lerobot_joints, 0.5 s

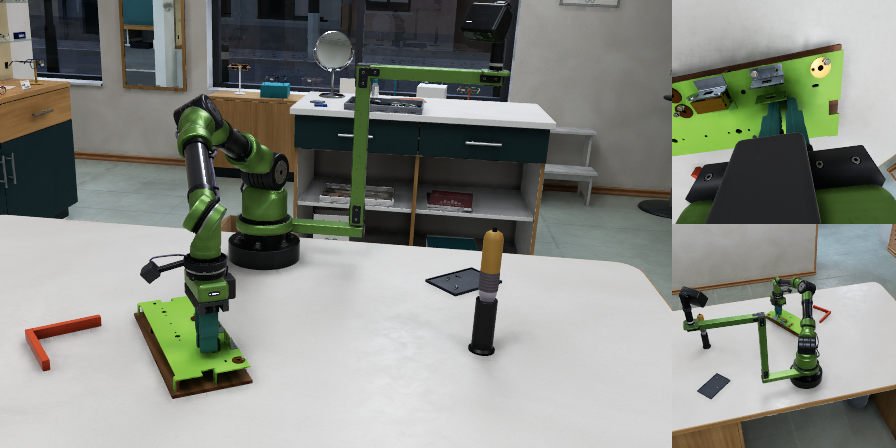R joints 20 56 40 70 -58 78 -122, 536 20 48, 0 0 -100, 85 53 -1, 10. Camera 1586 345 612, -95 -10 -31, -12 99 4
{"j1.pos": 19.6, "j2.pos": 56.0, "j3.pos": 40.1, "j4.pos": 70.2, "j5.pos": -58.1, "j6.pos": 78.2, "j7.pos": -122.4, "grip.pos": 11}

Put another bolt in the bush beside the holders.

{"j1.pos": 19.8, "j2.pos": 54.6, "j3.pos": 40.9, "j4.pos": 69.2, "j5.pos": -58.4, "j6.pos": 81.1, "j7.pos": -124.0, "grip.pos": 29}
